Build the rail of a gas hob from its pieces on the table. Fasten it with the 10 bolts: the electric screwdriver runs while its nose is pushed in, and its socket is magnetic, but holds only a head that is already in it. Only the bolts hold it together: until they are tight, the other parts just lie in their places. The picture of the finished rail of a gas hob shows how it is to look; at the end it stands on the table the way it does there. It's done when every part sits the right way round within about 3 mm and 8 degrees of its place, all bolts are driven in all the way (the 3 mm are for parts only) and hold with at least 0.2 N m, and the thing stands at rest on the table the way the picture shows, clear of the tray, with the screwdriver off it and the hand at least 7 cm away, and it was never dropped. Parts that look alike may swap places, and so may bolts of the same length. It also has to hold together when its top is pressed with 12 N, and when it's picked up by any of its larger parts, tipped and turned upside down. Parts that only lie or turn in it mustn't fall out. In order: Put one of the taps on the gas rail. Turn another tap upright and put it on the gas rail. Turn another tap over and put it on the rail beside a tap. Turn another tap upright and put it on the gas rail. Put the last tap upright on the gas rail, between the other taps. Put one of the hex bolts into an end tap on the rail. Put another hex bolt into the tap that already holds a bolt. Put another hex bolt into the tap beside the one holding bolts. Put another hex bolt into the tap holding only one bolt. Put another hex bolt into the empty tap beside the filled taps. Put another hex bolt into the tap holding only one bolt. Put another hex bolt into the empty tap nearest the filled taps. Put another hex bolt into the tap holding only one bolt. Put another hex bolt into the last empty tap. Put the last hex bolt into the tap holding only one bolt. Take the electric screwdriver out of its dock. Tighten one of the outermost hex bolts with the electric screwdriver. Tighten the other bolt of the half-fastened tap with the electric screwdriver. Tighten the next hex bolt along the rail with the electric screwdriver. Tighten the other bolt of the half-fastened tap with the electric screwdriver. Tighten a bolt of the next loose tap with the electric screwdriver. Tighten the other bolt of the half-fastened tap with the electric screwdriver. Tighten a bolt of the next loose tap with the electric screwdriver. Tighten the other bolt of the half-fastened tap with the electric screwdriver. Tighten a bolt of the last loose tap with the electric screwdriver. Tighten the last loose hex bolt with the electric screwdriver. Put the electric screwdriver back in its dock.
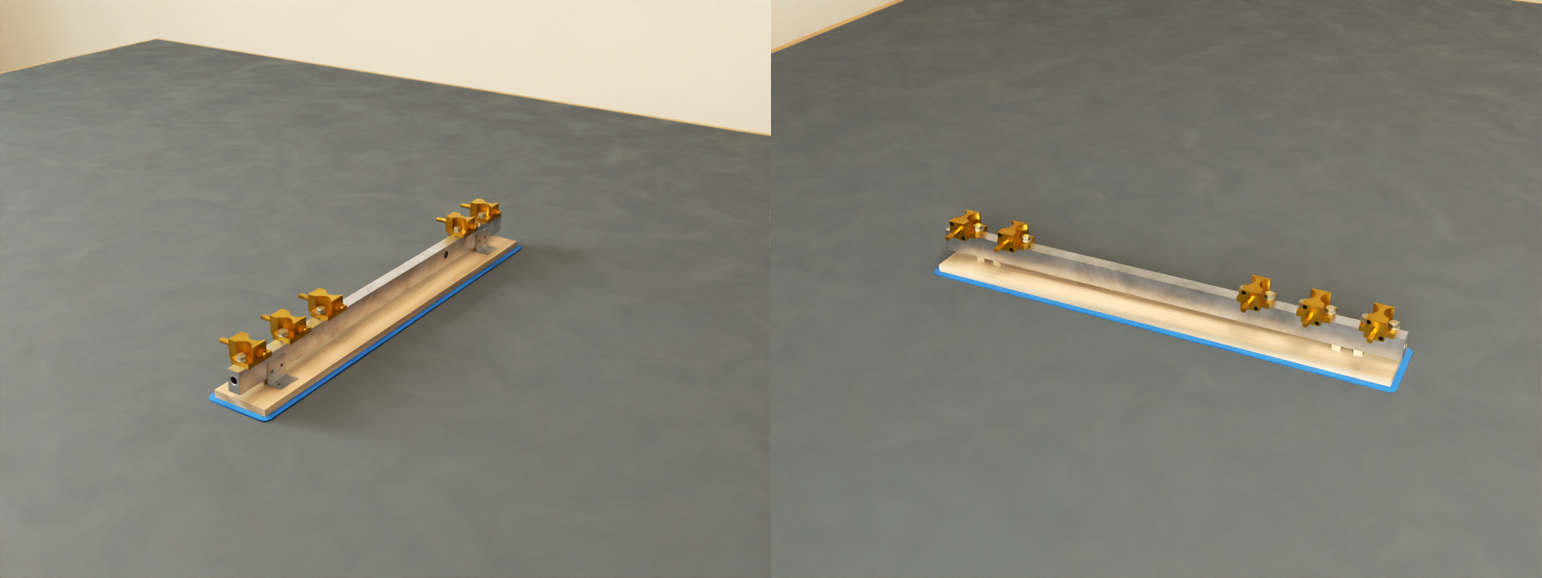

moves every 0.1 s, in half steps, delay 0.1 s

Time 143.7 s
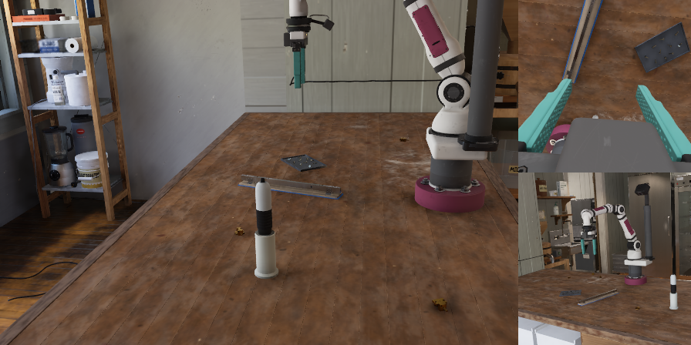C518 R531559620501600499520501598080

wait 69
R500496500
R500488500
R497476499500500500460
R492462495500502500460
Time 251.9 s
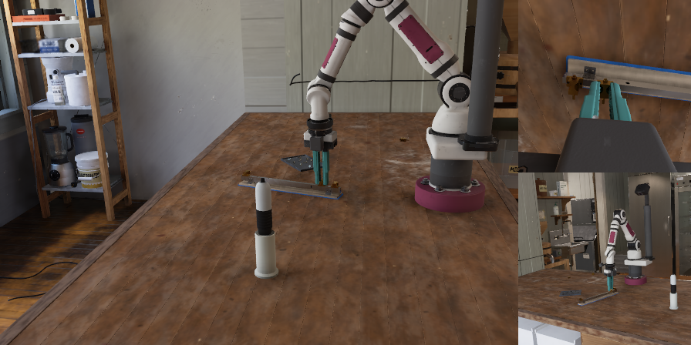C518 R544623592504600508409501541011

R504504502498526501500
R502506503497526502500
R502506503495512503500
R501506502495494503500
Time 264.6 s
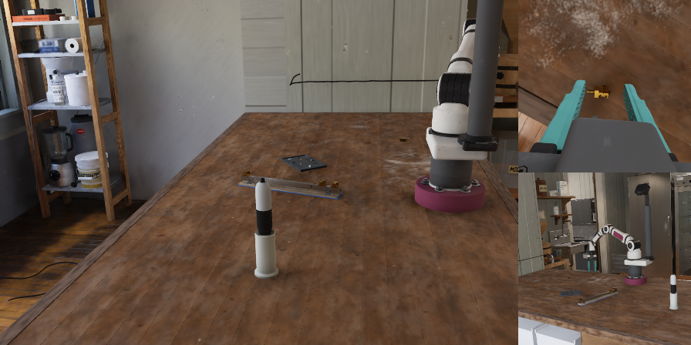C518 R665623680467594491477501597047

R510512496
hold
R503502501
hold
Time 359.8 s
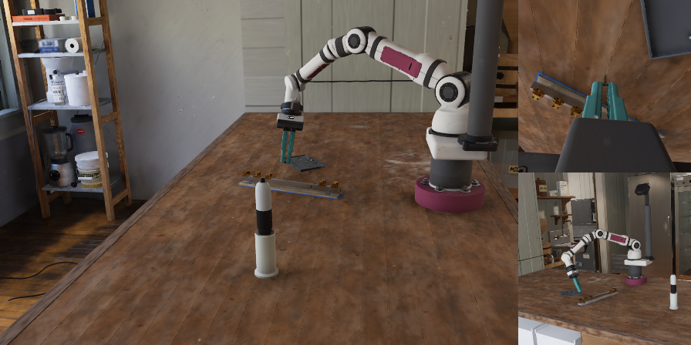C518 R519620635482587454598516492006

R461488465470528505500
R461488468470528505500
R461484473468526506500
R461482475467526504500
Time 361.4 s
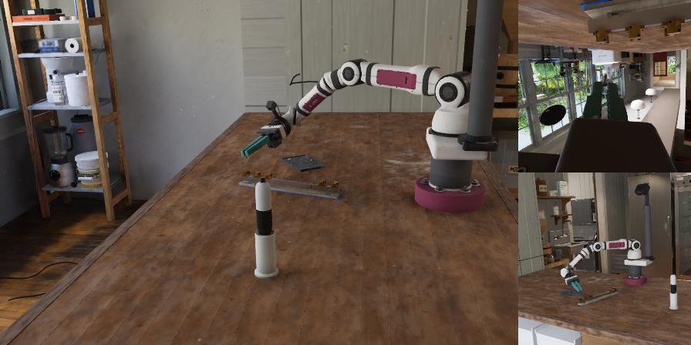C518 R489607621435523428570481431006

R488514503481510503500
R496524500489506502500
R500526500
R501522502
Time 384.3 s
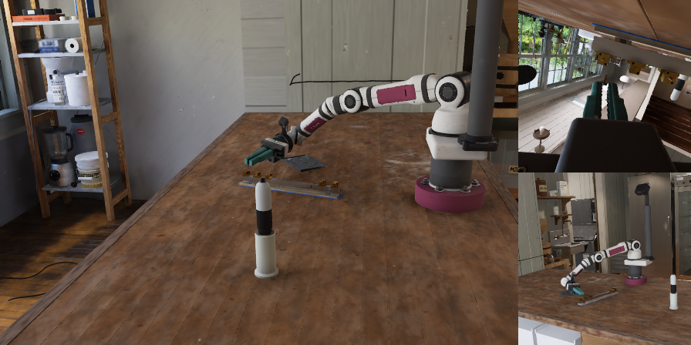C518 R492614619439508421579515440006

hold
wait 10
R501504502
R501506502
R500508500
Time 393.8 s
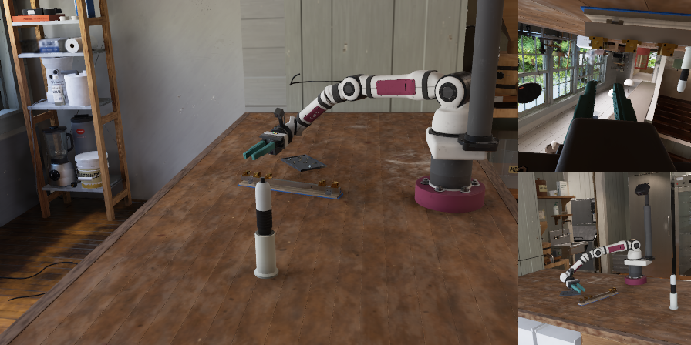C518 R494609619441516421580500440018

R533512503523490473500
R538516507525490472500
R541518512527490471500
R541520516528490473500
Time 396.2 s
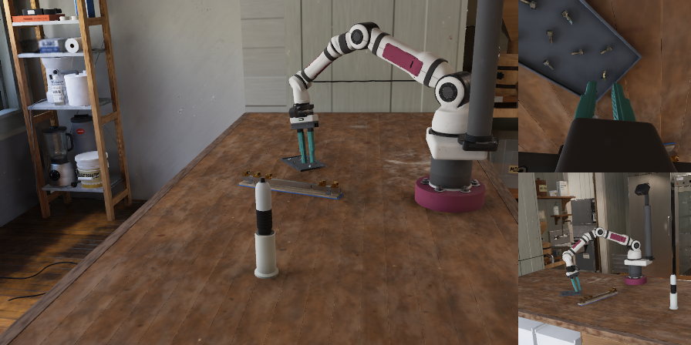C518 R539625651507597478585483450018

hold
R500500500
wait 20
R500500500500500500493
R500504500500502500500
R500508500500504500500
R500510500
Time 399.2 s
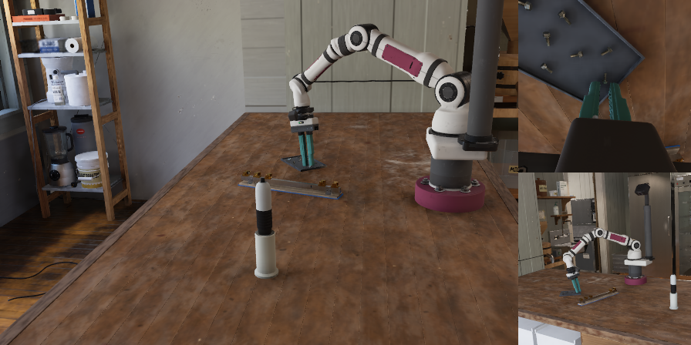C518 R539628650506597478584483448011

R500506500
R498504501
R498504501
hold
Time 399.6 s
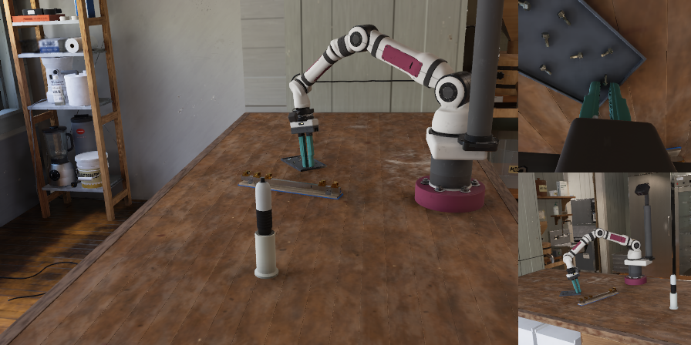C518 R539629650506597478584483448011

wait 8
R499500503
hold
R501502502500500500497
hold
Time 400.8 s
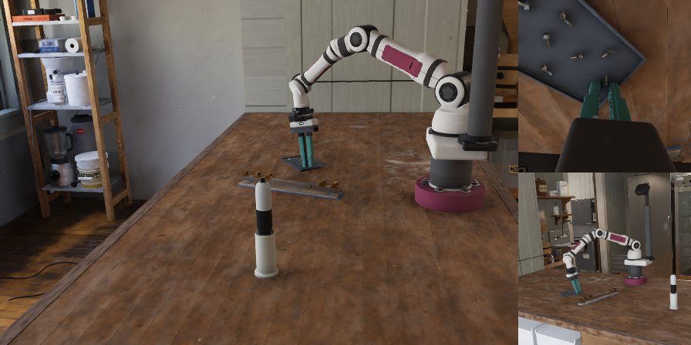C518 R539629650506597478584483448011

hold
R502502499500500500497
hold
hold
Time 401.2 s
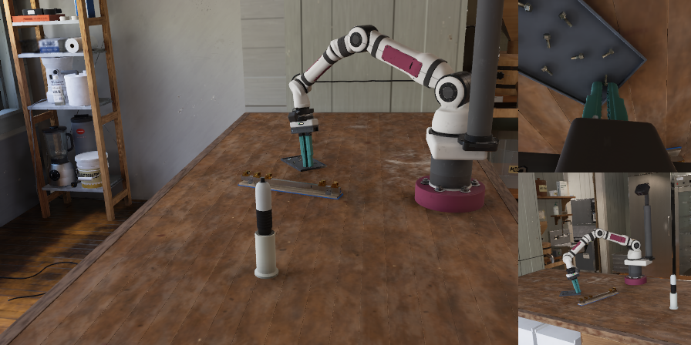C518 R539629651506597478584483448006

R502502499500500500505
hold
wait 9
R500496500
R500486500
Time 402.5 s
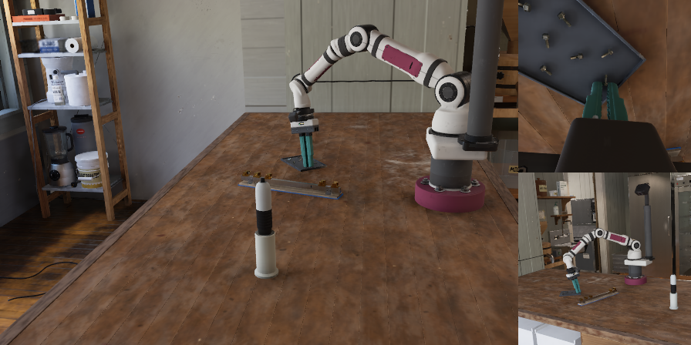C518 R539629650506597478584483448006

R498472497
R495460492496502500500
R486462478489502502500
R477480460478504507500
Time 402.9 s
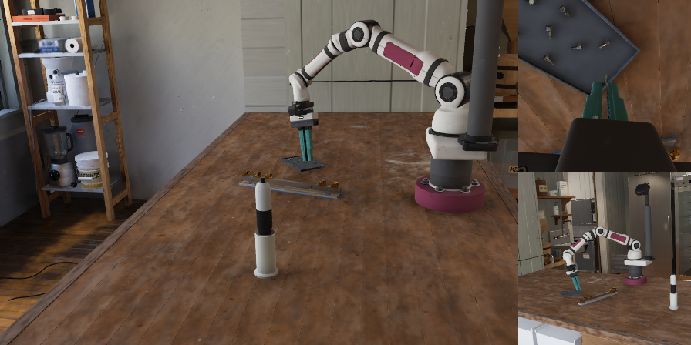C518 R538622649505597476583483447006

R467500445471506511500
R462508436466508514500
R459508436465508515500
R459506439463508516500
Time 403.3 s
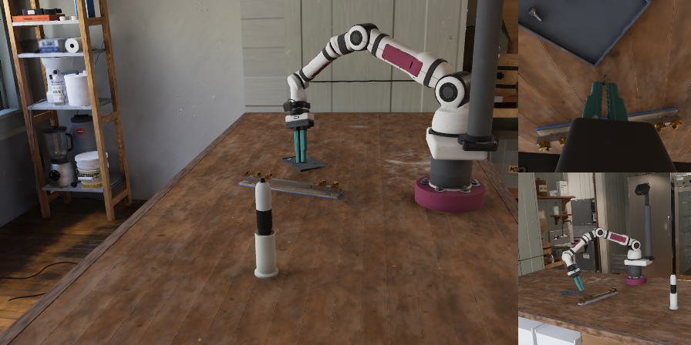C518 R531622638497591458583478448006

R456502442464508518500
R453496449465510520500
R449492454466510521500
R453490459469510522500
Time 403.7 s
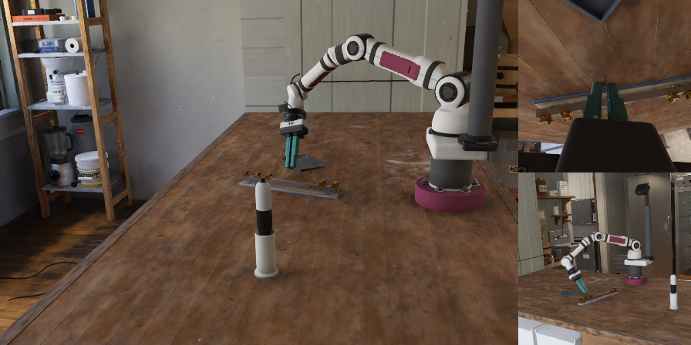C518 R522622627484577438582476449006

R453488463469510522500
R454484468467510523500
R456482471468512525500
R457480477471512525500
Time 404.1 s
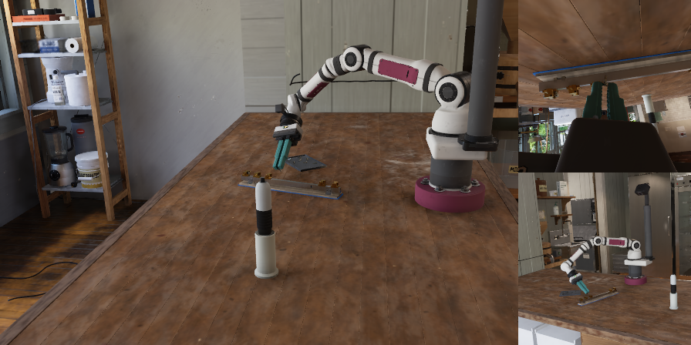C518 R513619620469558425583477449006

R458478482473512524500
R458474486471514525500
R461474491471514525500
R465474496474514526500
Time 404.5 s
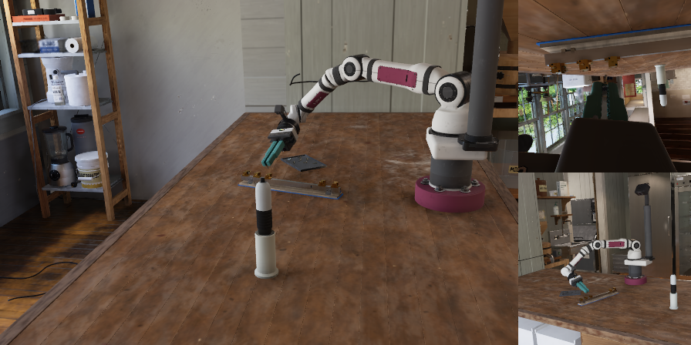C518 R504614616454536419582481446006

R467476500476516525500
R470478505477516524500
R477488508482512521500
R485506507490508514500
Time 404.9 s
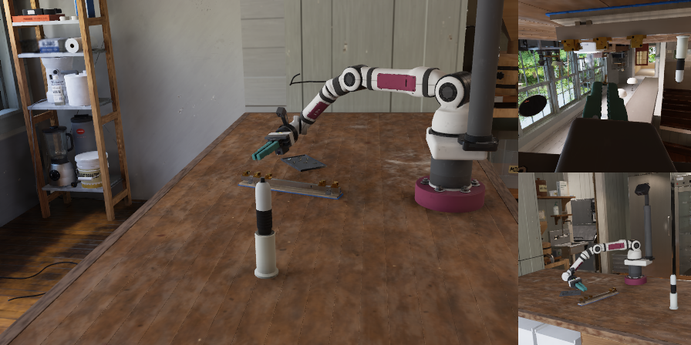C518 R498609617442514420579486441006

R492518503494506506500
R496520500497502502500
R497518499
R500514500
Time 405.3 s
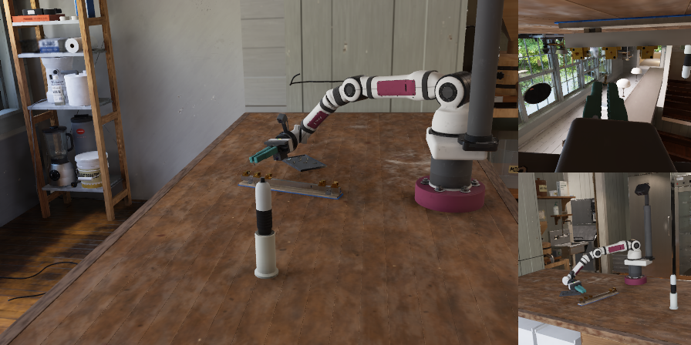C518 R496612617440508421578487439006

R500510500
hold
hold
hold
hold
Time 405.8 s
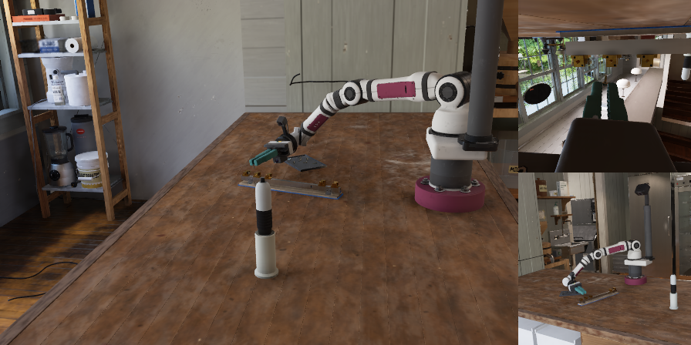C518 R496614617440508421578487439006

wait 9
R500502500498502497500
R500504500497502495500
R500506500497500495500
R500508500
R500510500
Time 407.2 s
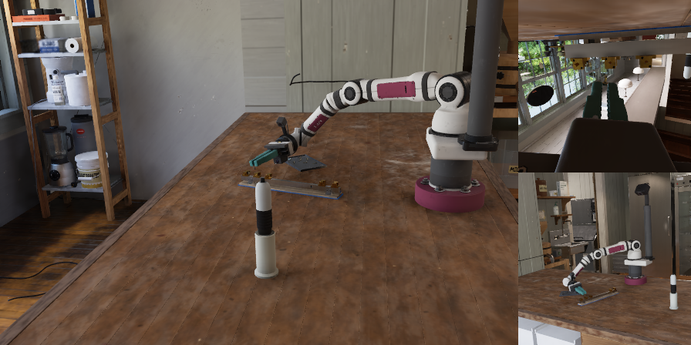C518 R496615617439508421578484439006

R498510501
R498510501
R500512500
R500510500
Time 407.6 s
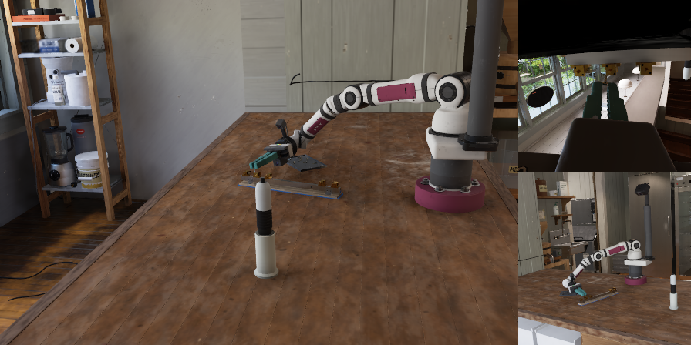C518 R496617617440508421578483439006

R500508500
R500506500
hold
hold
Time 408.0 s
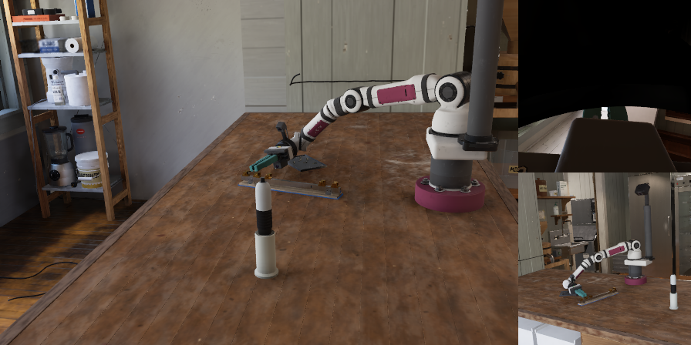C518 R496618617440508421578484439006

hold
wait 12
R500500500499500503500
R500502500
R500504500
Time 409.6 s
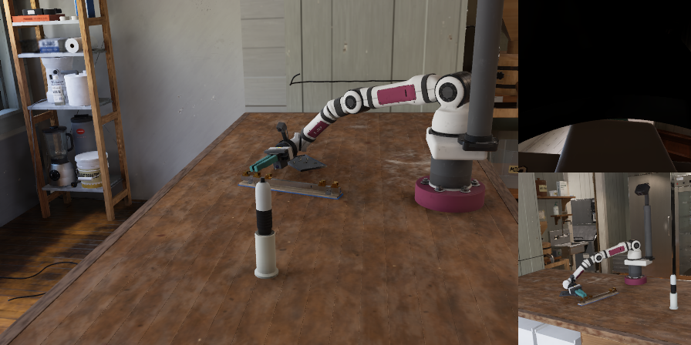C518 R496619617439507421578484439006

hold
R500502500
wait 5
R500502500
hold
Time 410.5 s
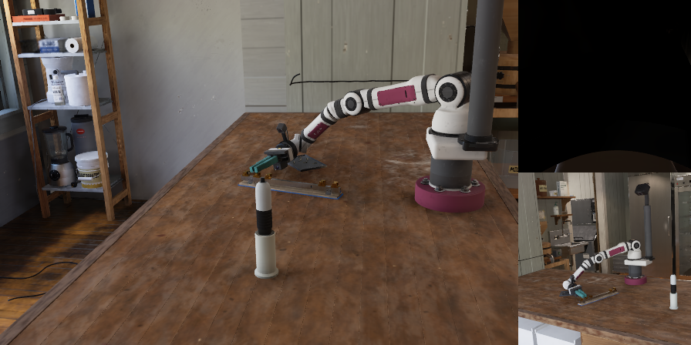C518 R496619617439507421578484439006

hold
hold
hold
R500500500500500500515
R500500500500500500506
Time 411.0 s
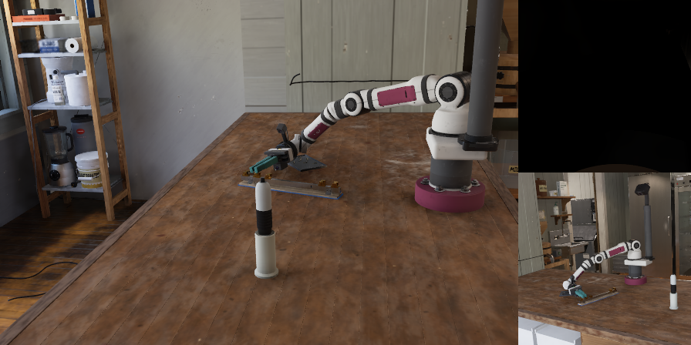C518 R496619617439507421578484439006

hold
hold
R500498500
R500496500501500502500
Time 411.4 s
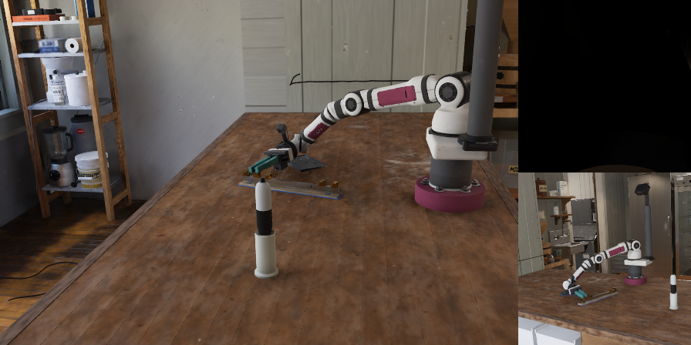C518 R496619617439507421578484439012

R500494500503500505500
R500492500505500508500
R501490502509498514528
R500490500510498515500
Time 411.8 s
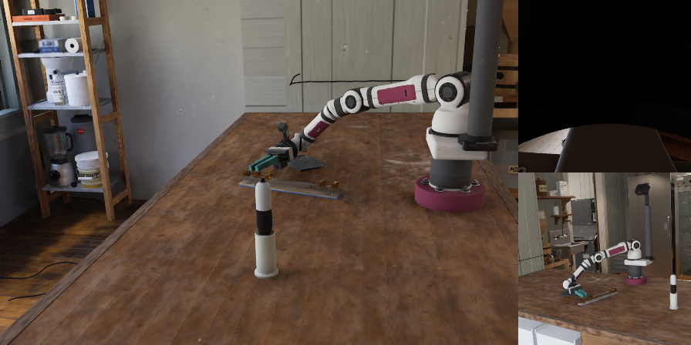C518 R496618617439507421578489439012

R500492500510498515500
R499494498506500510500
R500496500503500505500
hold
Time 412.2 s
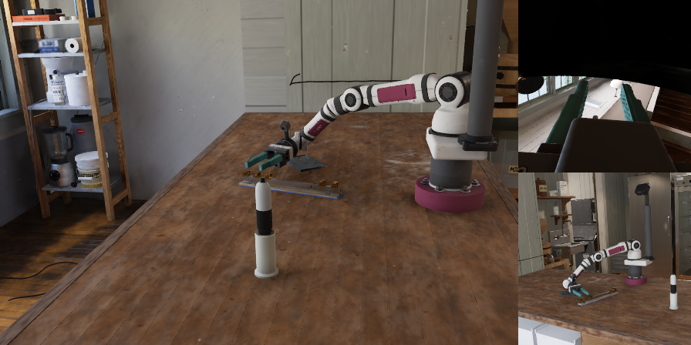C518 R496617617439506421579500439040

hold
hold
hold
hold
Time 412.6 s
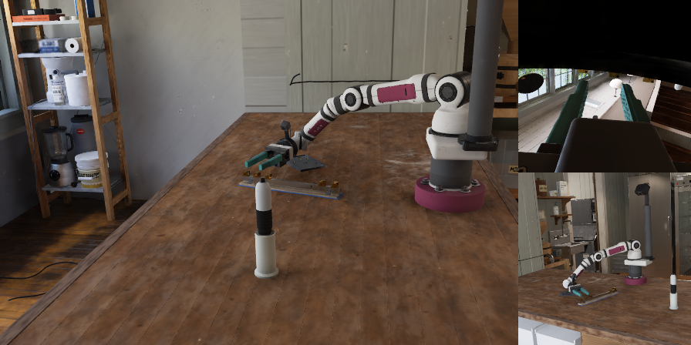C518 R496616617439506421579500439040

hold
hold
hold
hold
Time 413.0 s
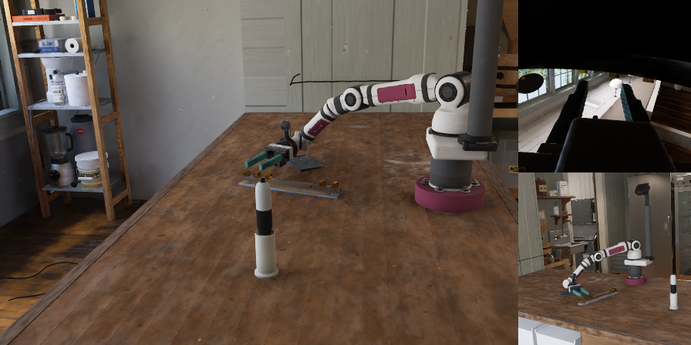C518 R496616617439506421579500439040

hold
hold
hold
hold
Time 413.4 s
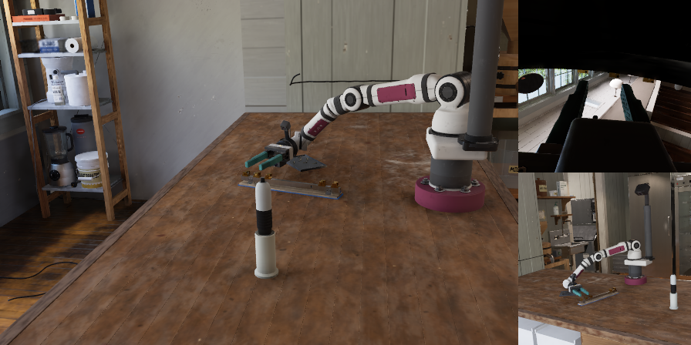C518 R496616617439506421579500439040

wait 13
R500498500
R500488500
R500476500501500502478
R501466502506498501500
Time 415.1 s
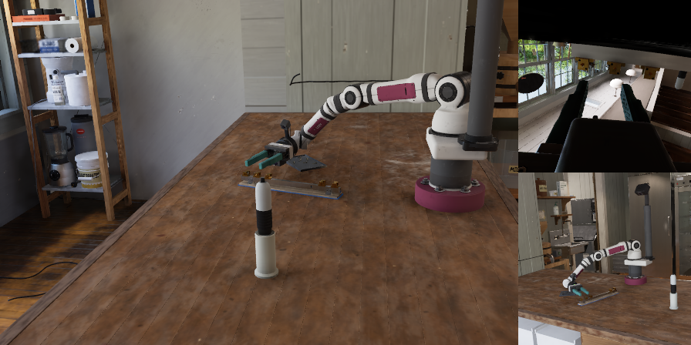C518 R496615617439506421579501439040

R504464502510496501500
R510474501518490503500
R514488500528486503500
R517498504533484503500
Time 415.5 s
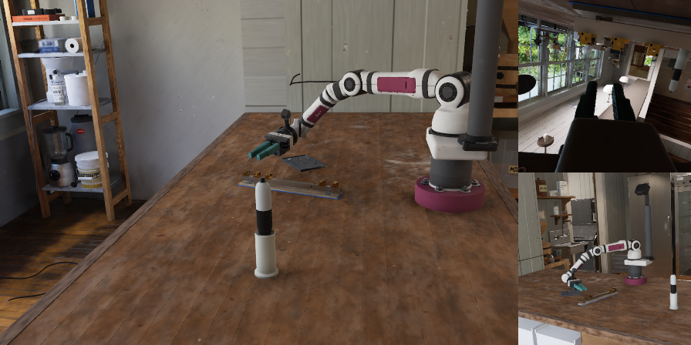C518 R497609618442513419582508443018

R520504506535482504500
R521508510535482504500
R520510513535482504500
R521508518535482504500
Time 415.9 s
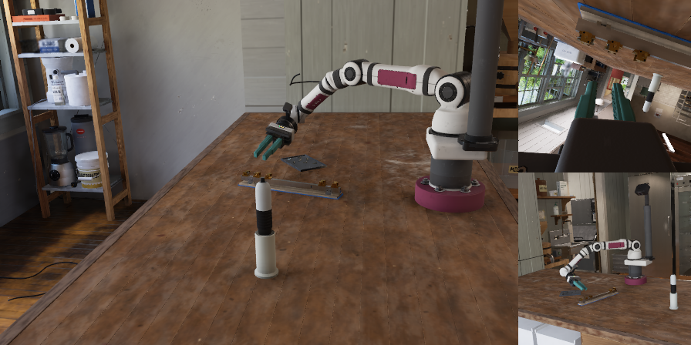C518 R501610619451532419587523457018

R523508521535480504500
R522510524534480502500
R519512526534480502500
R521514529534480502500
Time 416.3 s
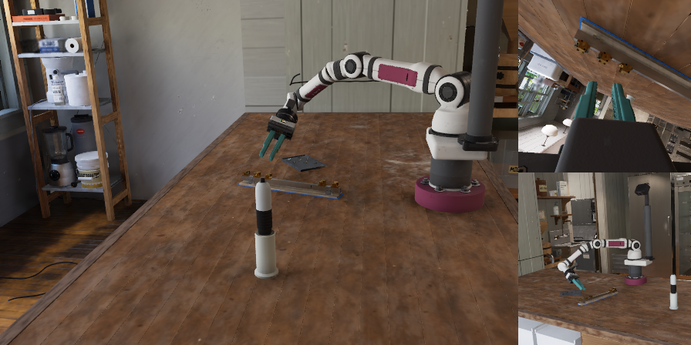C518 R506612623461551423591533476018

R521514534534480502500
R522512538536480501500
R522512543536480501500
R525514546533478500500
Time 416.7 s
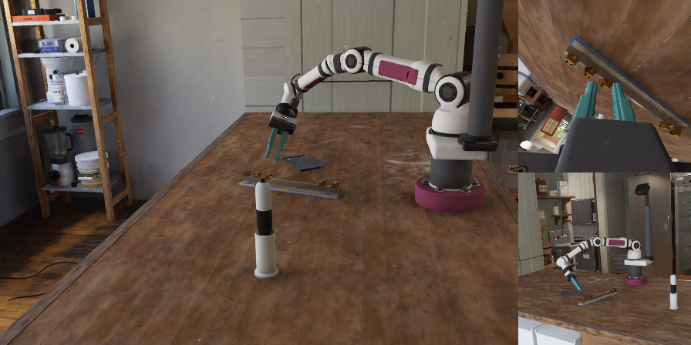C518 R510614631470568433592538498018

R526516548533478500500
R525516550535478499500
R523514552534478497500
R523514552533476496500
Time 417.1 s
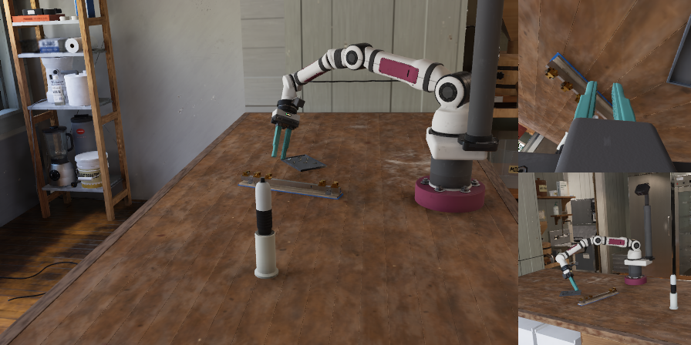C518 R515617641480583448591536522018

R522514553533476496500
R524512556533476496500
R525512562532476494500
R525514565532476494500
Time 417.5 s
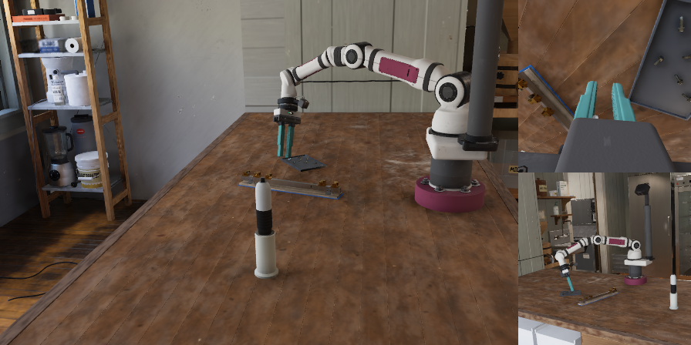C518 R520620652490593465586526544018

R523514562529476493500
R519510559529476493500
R515508554526478493500
R513508546523482495500
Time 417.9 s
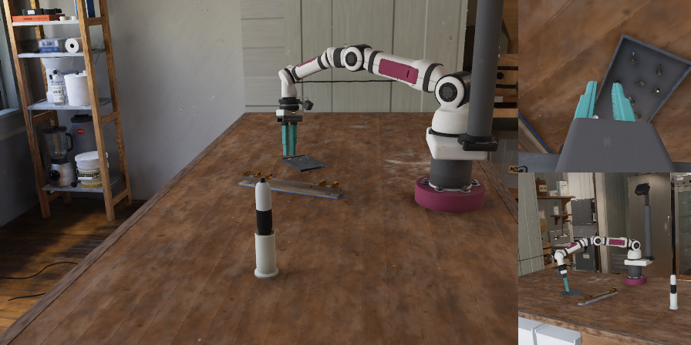C518 R525622664498599484577512562018

R510510539518486495500
R507512526512490497500
R504514517508494497500
R502512511
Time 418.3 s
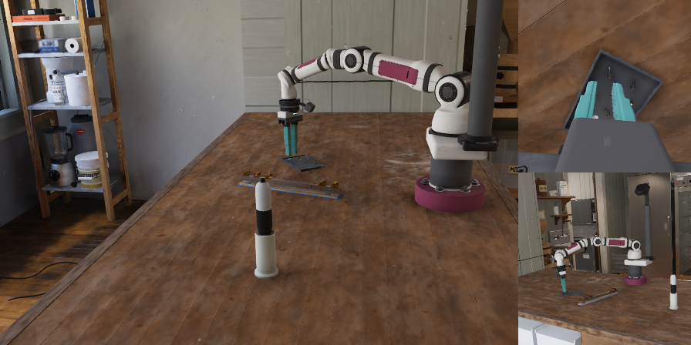C518 R527624671502600494571502570018

R502508506502498499500
R502504503
hold
hold
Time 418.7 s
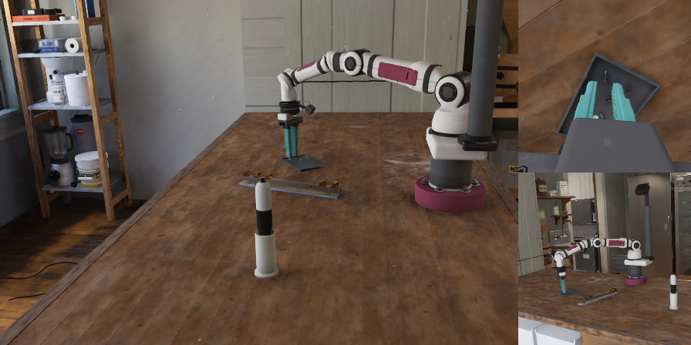C518 R527626672503600496571501571018

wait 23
R500500500500500500494
R500502500
R500502500500496500500
R500504500
R500506500
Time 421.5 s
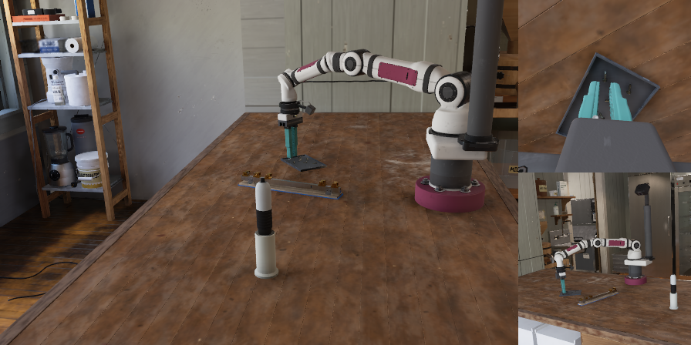C518 R527626672503600496569501572012

R500508500
R500510500
R500510500
R500508500
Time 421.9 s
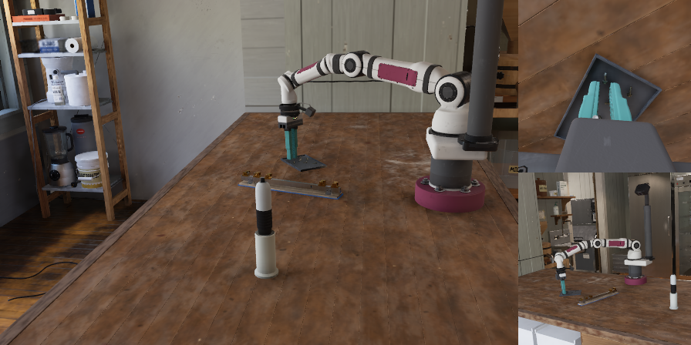C518 R527628672503600496569501572012

R500506500
R500506500
hold
R499504503
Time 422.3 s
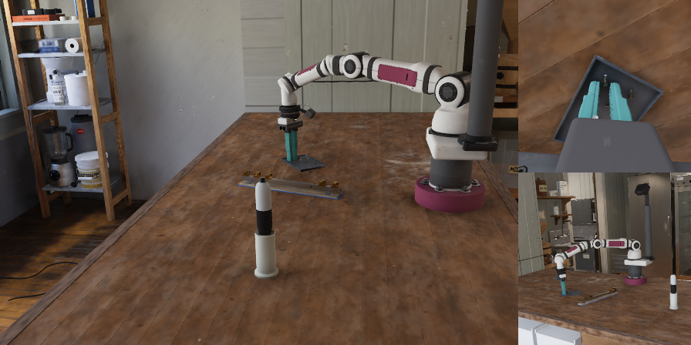C518 R527629672503600496569501572012

hold
hold
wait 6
R501502497
hold
